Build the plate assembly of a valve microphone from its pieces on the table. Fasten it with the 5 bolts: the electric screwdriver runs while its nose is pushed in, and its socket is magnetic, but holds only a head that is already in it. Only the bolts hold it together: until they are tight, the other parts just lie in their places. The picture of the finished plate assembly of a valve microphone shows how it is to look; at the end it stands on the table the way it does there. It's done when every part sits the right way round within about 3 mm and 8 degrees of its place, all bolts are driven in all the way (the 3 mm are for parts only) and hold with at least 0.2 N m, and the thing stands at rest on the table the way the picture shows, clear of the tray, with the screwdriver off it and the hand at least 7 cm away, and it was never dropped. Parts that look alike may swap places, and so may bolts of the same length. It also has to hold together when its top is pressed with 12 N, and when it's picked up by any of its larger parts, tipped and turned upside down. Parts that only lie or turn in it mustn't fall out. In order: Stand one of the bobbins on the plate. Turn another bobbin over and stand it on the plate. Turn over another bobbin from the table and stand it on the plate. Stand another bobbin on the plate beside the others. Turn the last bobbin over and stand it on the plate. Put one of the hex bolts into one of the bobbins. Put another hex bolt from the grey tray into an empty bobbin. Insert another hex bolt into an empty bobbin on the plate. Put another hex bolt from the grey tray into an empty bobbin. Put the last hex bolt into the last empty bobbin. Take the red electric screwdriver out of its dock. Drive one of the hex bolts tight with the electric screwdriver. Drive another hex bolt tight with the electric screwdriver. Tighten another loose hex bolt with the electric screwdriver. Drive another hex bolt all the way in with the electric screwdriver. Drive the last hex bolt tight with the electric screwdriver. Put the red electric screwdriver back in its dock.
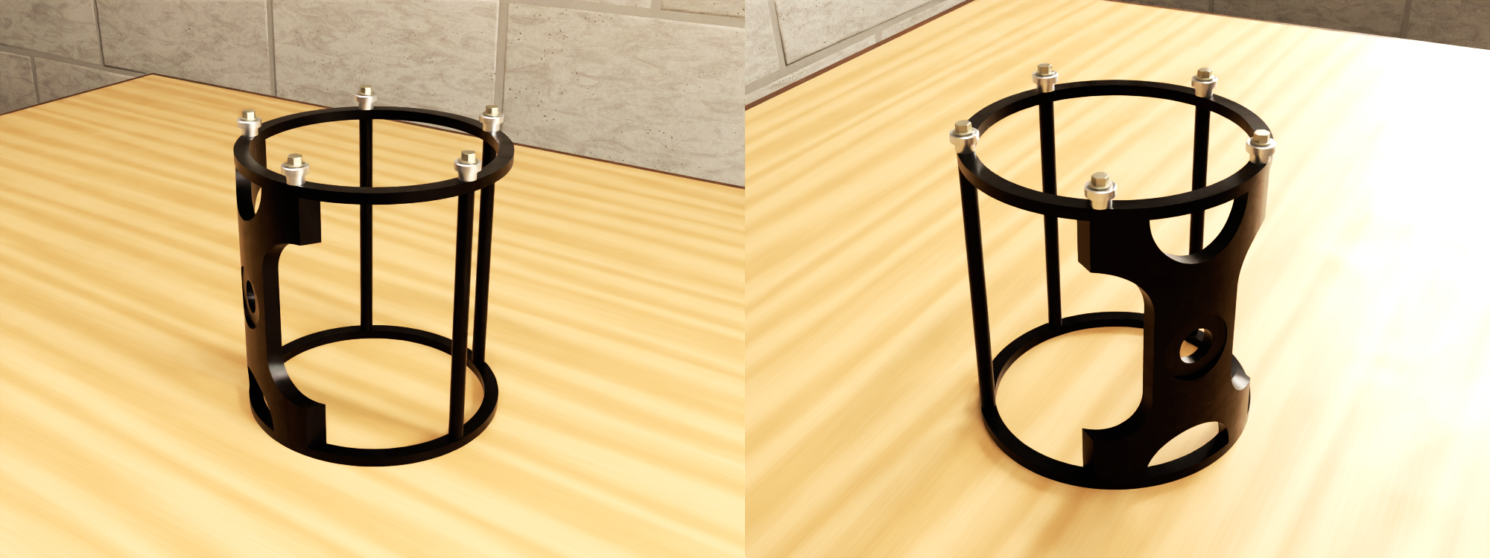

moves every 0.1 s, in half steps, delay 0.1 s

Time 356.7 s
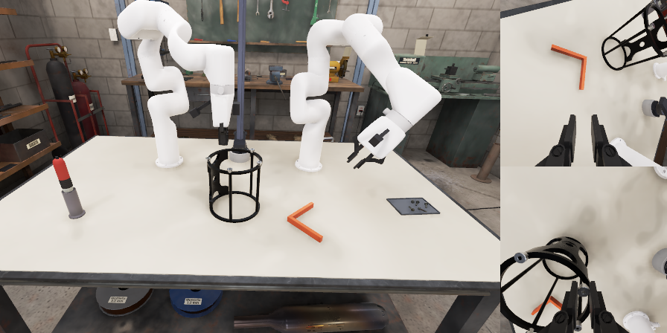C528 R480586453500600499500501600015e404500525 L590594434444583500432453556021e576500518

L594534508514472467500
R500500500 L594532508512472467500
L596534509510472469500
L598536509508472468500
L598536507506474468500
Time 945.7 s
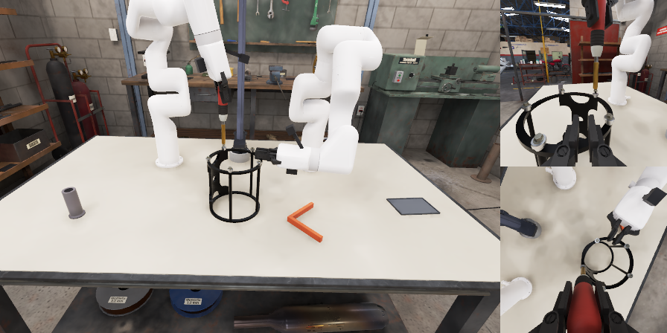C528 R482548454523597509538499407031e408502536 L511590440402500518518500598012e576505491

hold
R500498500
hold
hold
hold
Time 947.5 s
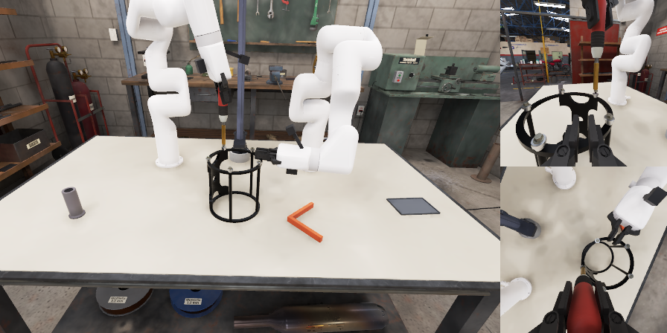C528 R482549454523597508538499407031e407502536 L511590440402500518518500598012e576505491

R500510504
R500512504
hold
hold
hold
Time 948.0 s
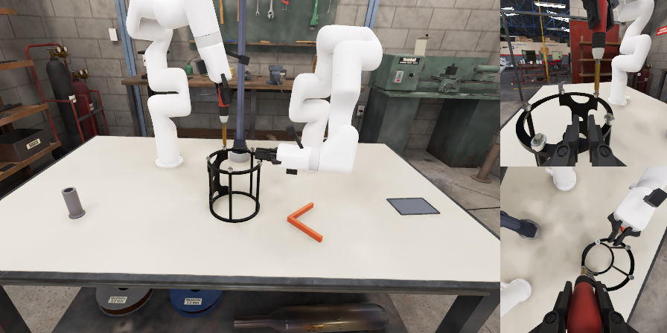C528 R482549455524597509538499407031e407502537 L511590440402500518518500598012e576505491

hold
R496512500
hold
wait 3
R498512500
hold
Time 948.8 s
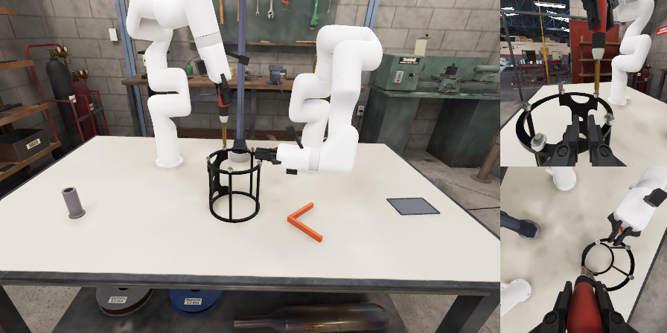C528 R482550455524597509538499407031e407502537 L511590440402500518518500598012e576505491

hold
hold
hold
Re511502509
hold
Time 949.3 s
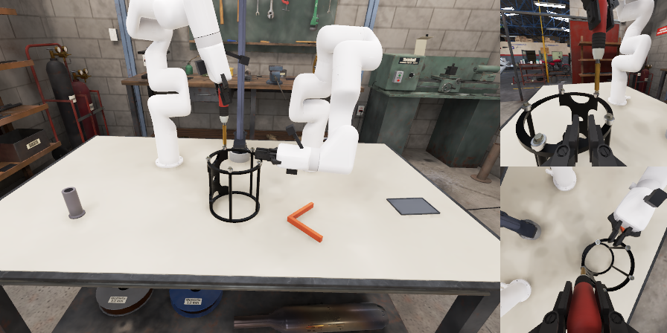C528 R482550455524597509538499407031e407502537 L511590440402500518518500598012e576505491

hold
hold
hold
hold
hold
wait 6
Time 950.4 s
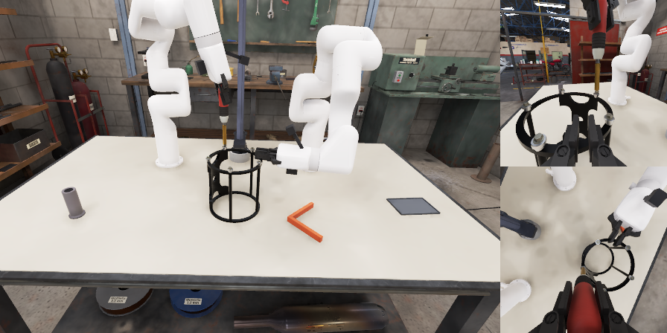C528 R482550455524597509538499407031e409502538 L511590440402500518518500598012e576505491

hold
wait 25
R496500500
R494486500
R496480500
R502472500
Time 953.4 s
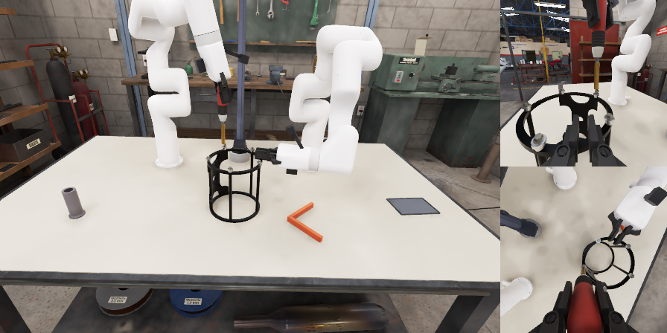C528 R481548455523597509538500407031e409502538 L511590440402500518518500598012e576505491

R502478500
hold
hold
hold
hold
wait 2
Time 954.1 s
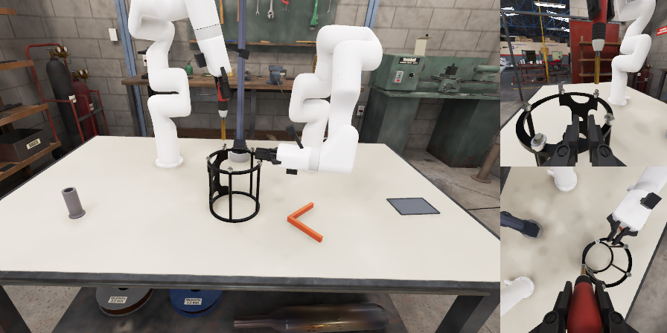C528 R481545455523597509538499407031e409502537 L511590440402500518518500598012e576505491

hold
hold
hold
hold
hold
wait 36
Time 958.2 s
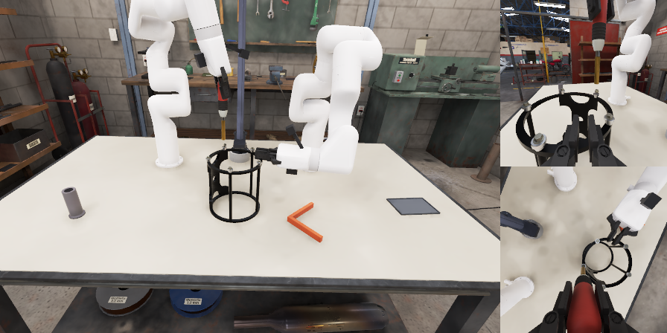C528 R481545455523597509538499407031e409502537 L511590440402500518518500598012e576505491

hold
hold
hold
hold
hold
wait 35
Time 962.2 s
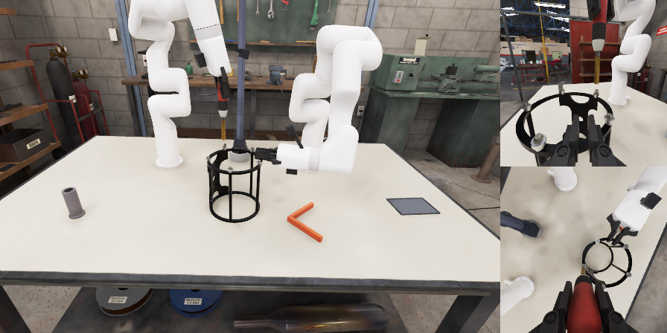C528 R481545455523597509538499407031e409502537 L511590440402500518518500598012e576505491

hold
hold
hold
hold
hold
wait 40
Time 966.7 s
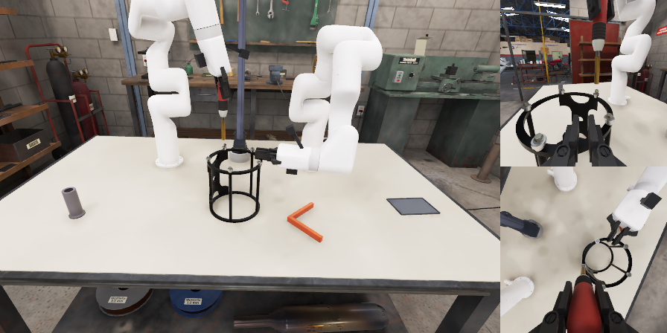C528 R481545455523597509538499407031e409502537 L511590440402500518518500598012e576505491

hold
hold
hold
hold
hold
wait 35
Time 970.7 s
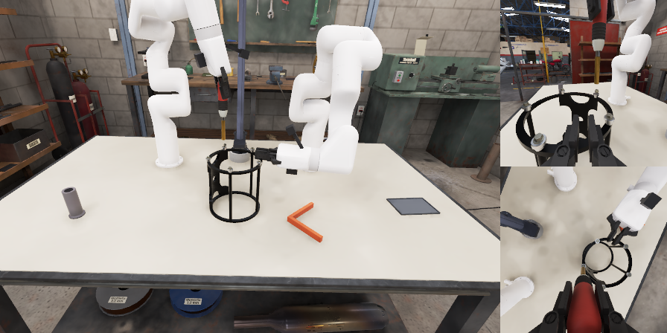C528 R481545455523597509538499407031e409502537 L511590440402500518518500598012e576505491

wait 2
R500494498
R500490496500500498500
R498492496
hold
R500498500
hold
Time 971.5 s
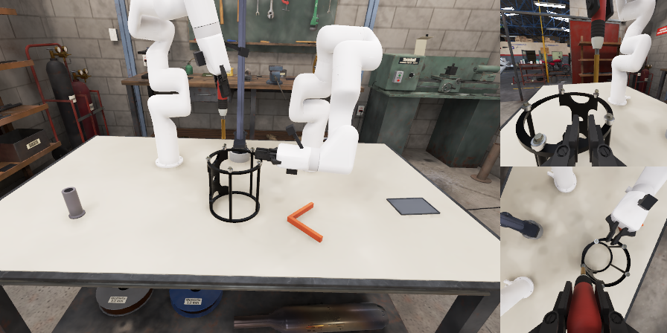C528 R481544454524597509538499407031e409502536 L511590440402500518518500598012e576505491

hold
hold
hold
hold
hold
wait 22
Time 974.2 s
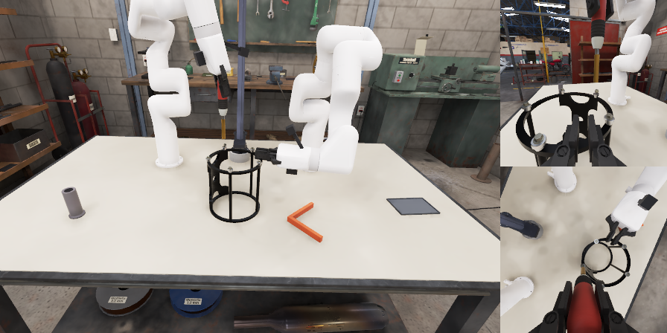C528 R481544454524597509538499407031e409502536 L511590440402500518518500598012e576505491

hold
hold
hold
hold
hold
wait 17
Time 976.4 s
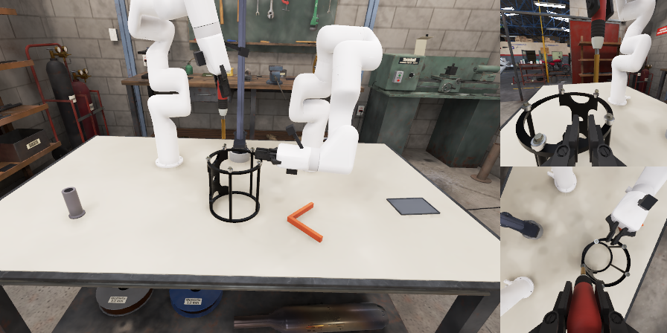C528 R481544454524597509538499407031e409502536 L511590440402500518518500598012e576505491

hold
hold
hold
hold
hold
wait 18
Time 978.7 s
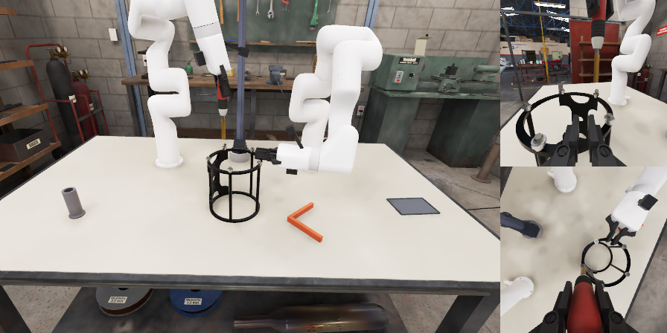C528 R481544454524597509538499407031e409502536 L511590440402500518518500598012e576505491

hold
hold
hold
hold
hold
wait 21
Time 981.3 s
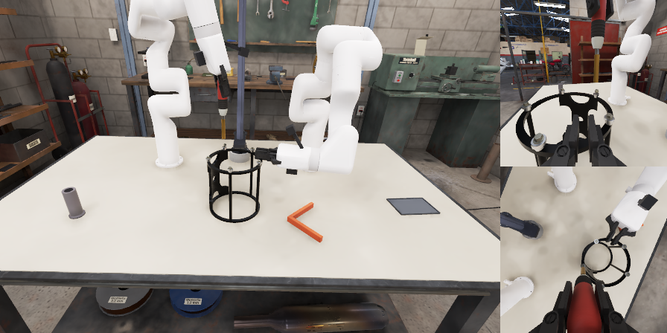C528 R481544454524597509538499407031e409502536 L511590440402500518518500598012e576505491

hold
hold
hold
hold
hold
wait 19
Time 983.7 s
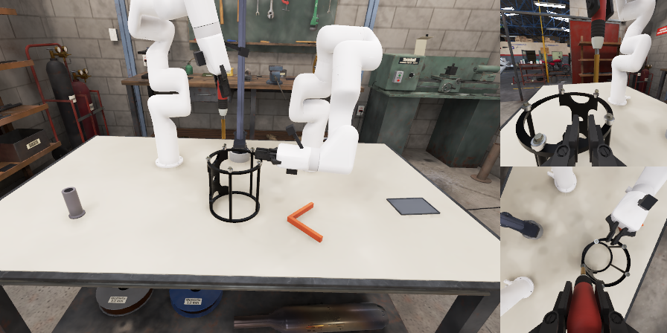C528 R481544454524597509538499407031e409502536 L511590440402500518518500598012e576505491

hold
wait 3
R502502500
R502506500
R504510502
R504508502
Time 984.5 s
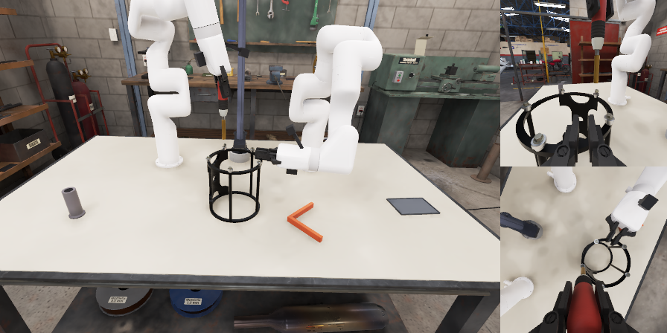C528 R482544454524597509538499407031e409502536 L511590440402500518518500598012e576505491

R504506504
R502506502
R502506502
R502506500
R500504500
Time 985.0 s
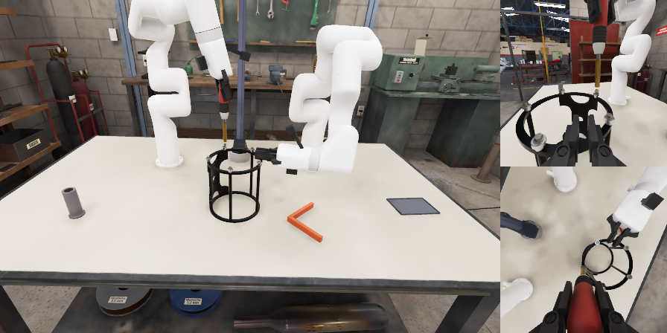C528 R482547455524597509538499407031e409502537 L511590440402500518518500598012e576505491

R500506500
R500504500
R500504500
R500504500
R500504500
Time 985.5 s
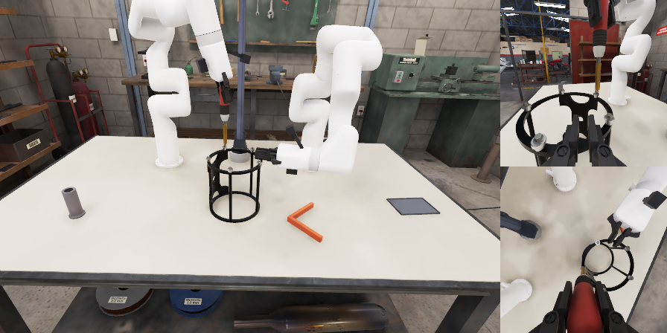C528 R483549455524597509538499407031e409502537 L511590440402500518518500598012e576505491

R498498500
hold
hold
hold
hold
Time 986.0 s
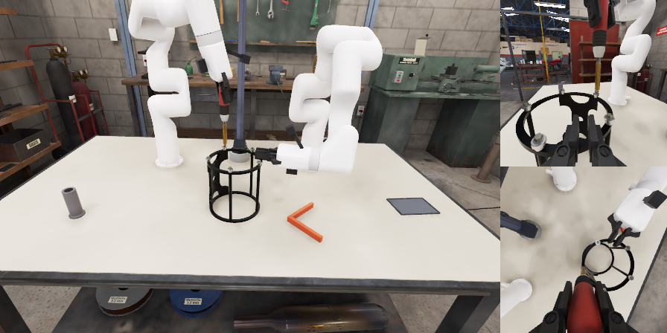C528 R482549455524597509538499407031e409502537 L511590440402500518518500598012e576505491

hold
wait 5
R500500500
R498504500
R496508500
R494510500
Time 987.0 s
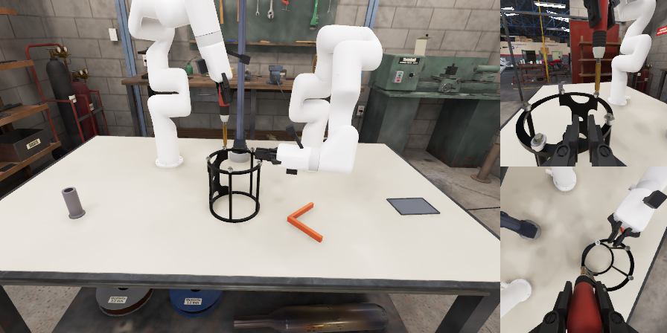C528 R482549455524597508538498407031e409502538 L511590440402500518518500598012e576505491

R494512500
R494510500
R494510498
hold
R496512500
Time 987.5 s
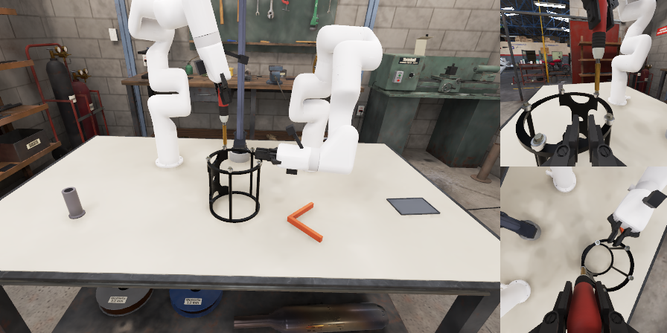C528 R482549455526596509538498407031e408503538 L511590440402500518518500598012e576505491

R496512500
hold
R496512500
hold
hold
hold
R496512500
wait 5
Re510500503
hold
hold
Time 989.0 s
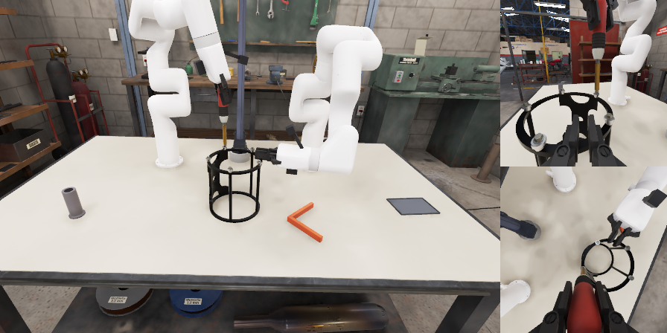C528 R482550455526596509538498407031e409503539 L511590440402500518518500598012e576505491

R496512500
hold
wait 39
R496508500
R496494500
R496482500
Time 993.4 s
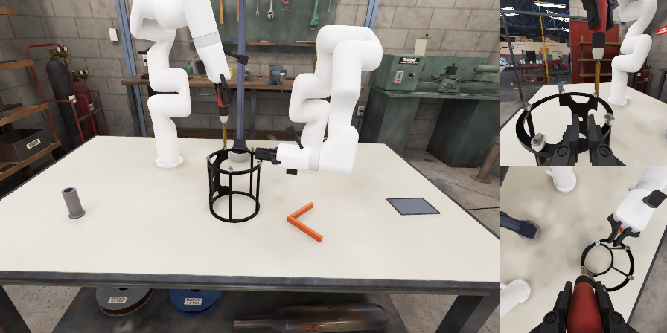C528 R481549455526596509538498408031e409503539 L511590440402500518518500598012e576505491

R498478500
R502474500
hold
R500496500
hold
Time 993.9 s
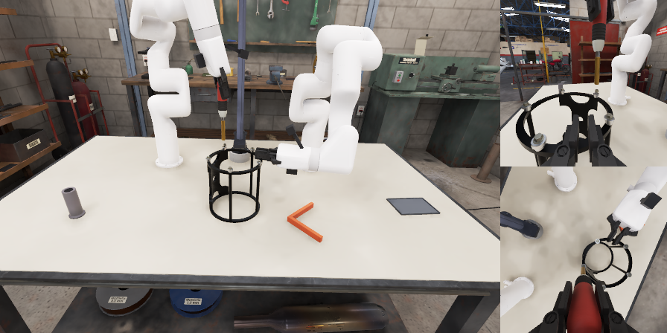C528 R481545455524597509538499407031e410502538 L511590440402500518518500598012e576505491

hold
hold
hold
hold
hold
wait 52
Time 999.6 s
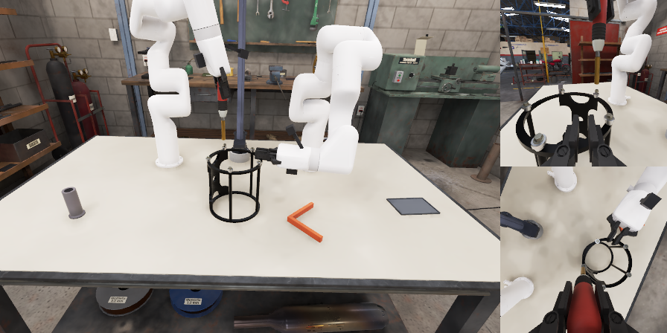C528 R481545455524597509538499407031e410502538 L511590440402500518518500598012e576505491

hold
hold
hold
hold
hold
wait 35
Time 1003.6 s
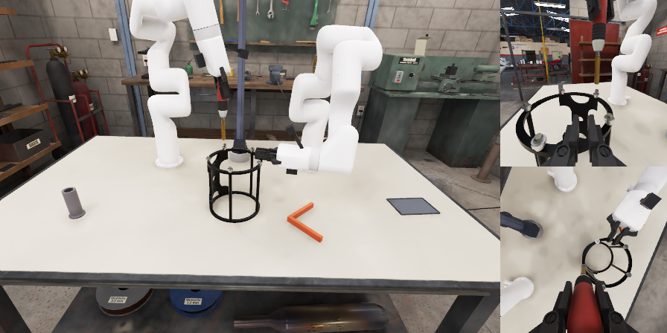C528 R481545455524597509538499407031e410502538 L511590440402500518518500598012e576505491

hold
hold
hold
hold
hold
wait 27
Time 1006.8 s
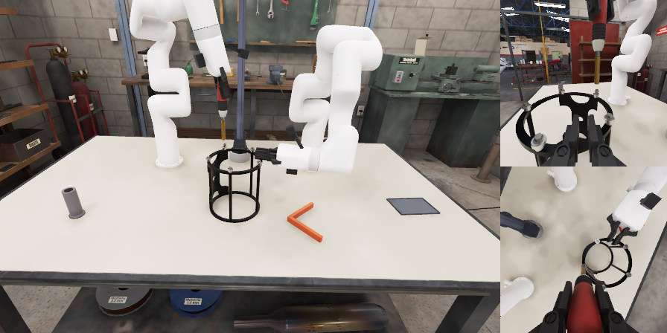C528 R481545455524597509538499407031e410502538 L511590440402500518518500598012e576505491

hold
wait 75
R500502498
R504506498
R506508500
R506506502
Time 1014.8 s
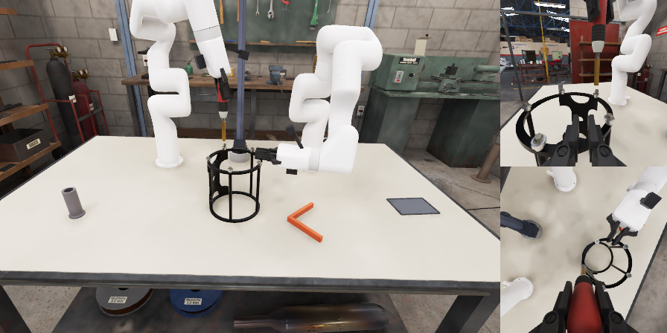C528 R482546455524597509538499407031e410502538 L511590440402500518518500598012e576505491

R504508500
R502510500
R500508500
R498504500
R498504500
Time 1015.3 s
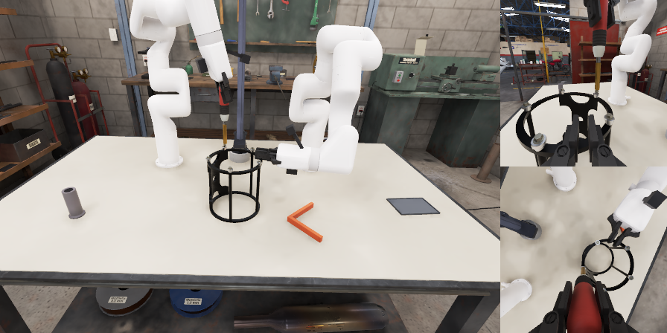C528 R482549455524597509538499407031e410502538 L511590440402500518518500598012e576505491

R500504500
R500498500
hold
hold
hold
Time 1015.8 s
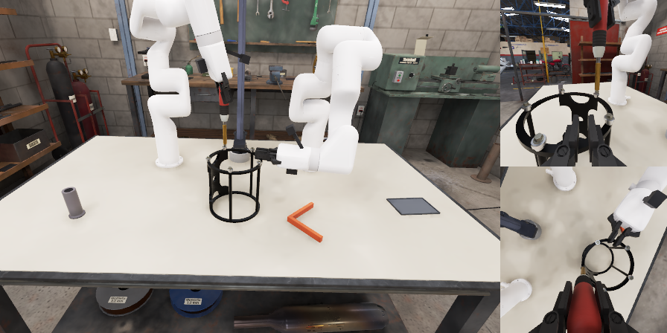C528 R482549455524597509538499407031e410502538 L511590440402500518518500598012e576505491

R500498500
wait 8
R500500500
R500502502
R500504502
hold
R498504500
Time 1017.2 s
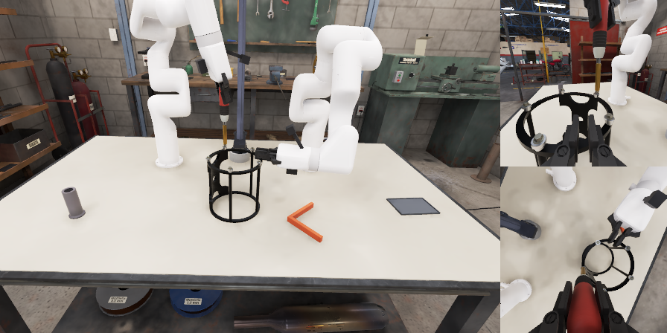C528 R482549455524597508538499407031e410503539 L511590440402500518518500598012e576505491

hold
hold
hold
R498504500
R496504500
R494504498
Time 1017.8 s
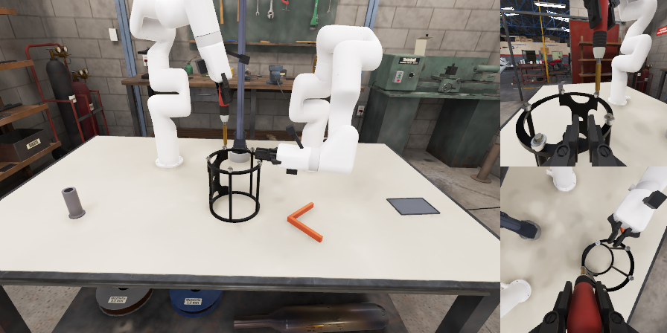C528 R482549455525597509538499407031e410503539 L511590440402500518518500598012e576505491

hold
R496502498
R496502498
R494502498
hold
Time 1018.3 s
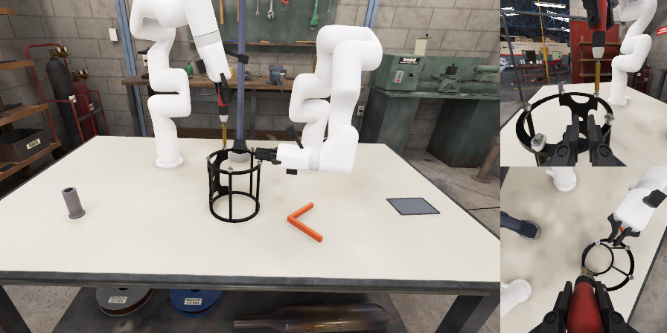C528 R482549455525596509538499407031e409503539 L511590440402500518518500598012e576505491

hold
hold
hold
hold
hold
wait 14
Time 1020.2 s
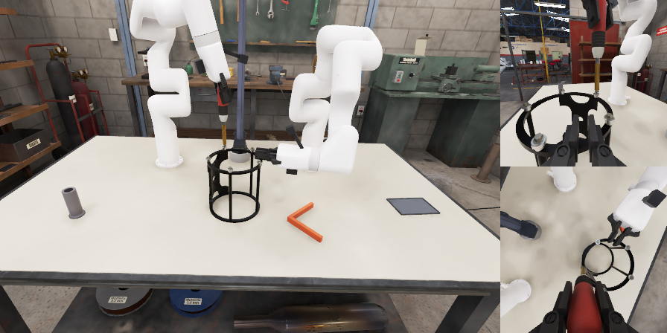C528 R481549455525596509538499407031e409503539 L511590440402499518518500598012e576505491

hold
hold
hold
hold
hold
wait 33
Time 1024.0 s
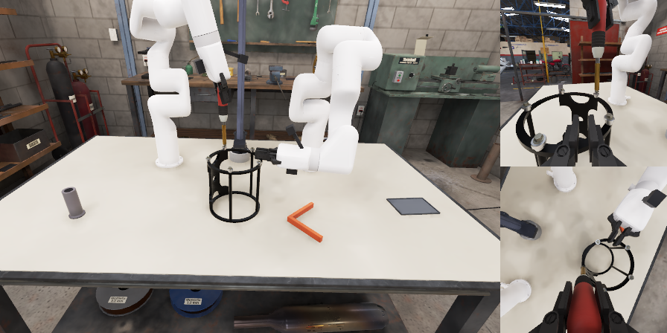C528 R481549455525596509538499407031e409503539 L511590440402499518518500598012e576505491

hold
hold
hold
hold
hold
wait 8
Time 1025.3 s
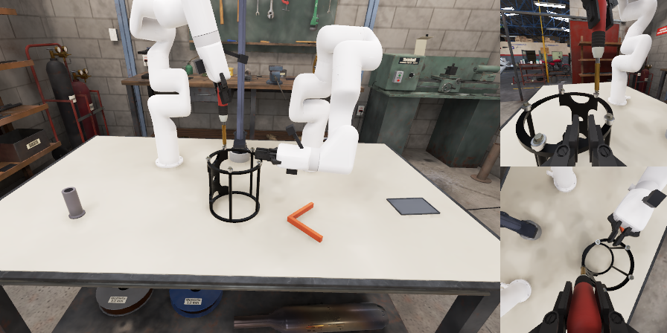C528 R481549455525596509538499407031e409503539 L511590440402499518518500598012e576505491

hold
hold
hold
hold
hold
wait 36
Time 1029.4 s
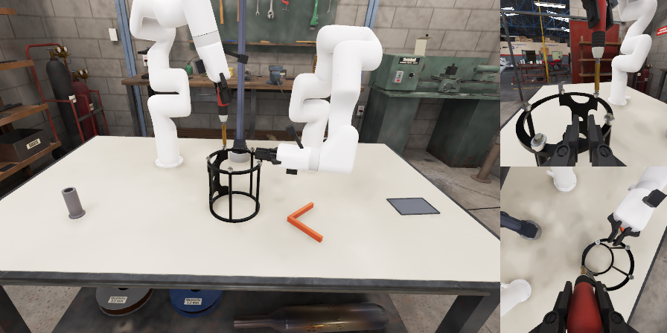C528 R481549455525596509538499407031e409503539 L511590440402500518518500598012e576505491

hold
hold
hold
hold
hold
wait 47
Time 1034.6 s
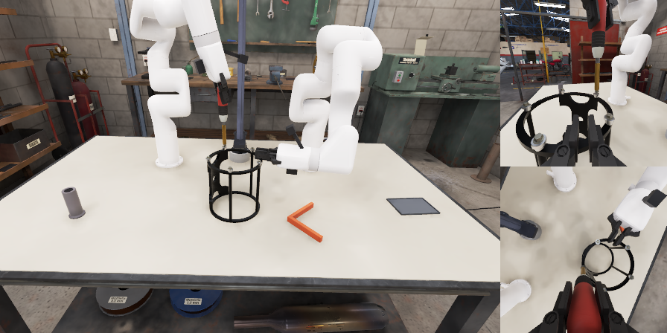C528 R481549455525596509538499407031e409503539 L511590440402499518518500598012e576505491

hold
hold
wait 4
R498500500
hold
R498498500
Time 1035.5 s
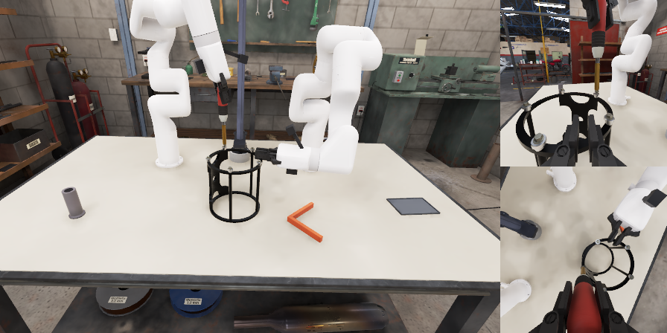C528 R481549455525596509538499407031e409503539 L511590440402499518518500598012e576505491

R500496500
R500494500
R500490500
R500486500
R498484498
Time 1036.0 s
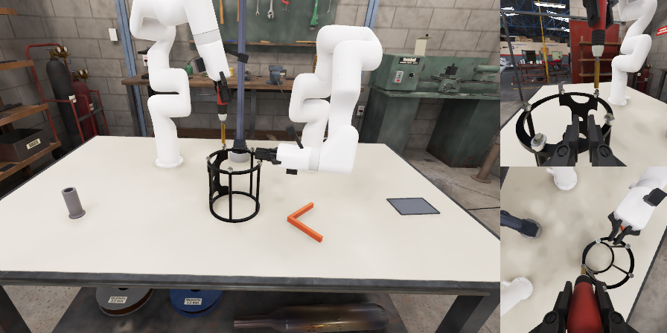C528 R481548455524597509538499407031e410502538 L511590440402500518518500598012e576505491

R500482498
R500484500
R500490502
R500494500
hold
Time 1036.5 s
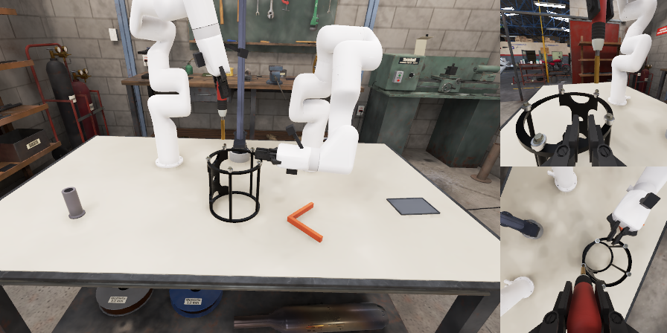C528 R481545455524597509538499407031e410502538 L511590440402500518518500598012e576505491

hold
hold
hold
hold
hold
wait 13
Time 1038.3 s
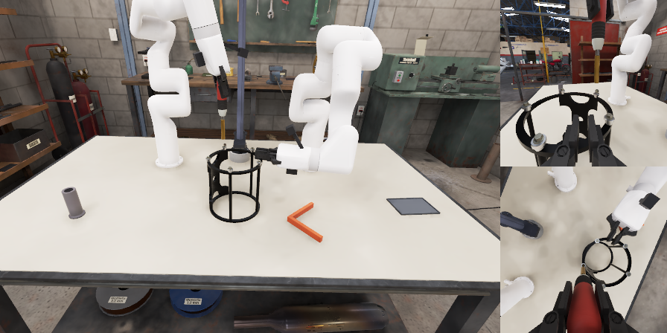C528 R481544455524597509538499407031e410502538 L511590440402499518518500598012e576505491

hold
hold
hold
hold
hold
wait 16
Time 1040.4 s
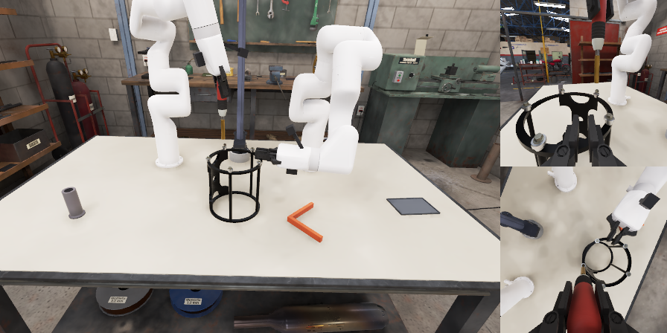C528 R481544455524597509538499407031e410502538 L511590440402499518518500598012e576505491

hold
hold
hold
hold
hold
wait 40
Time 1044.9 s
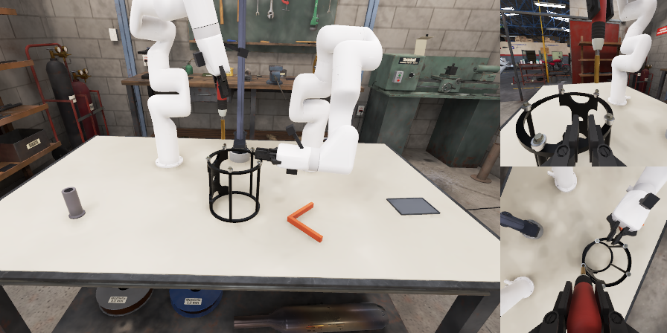C528 R481544455524597509538499407031e410502538 L511590440402499518518500598012e576505491

hold
hold
hold
hold
hold
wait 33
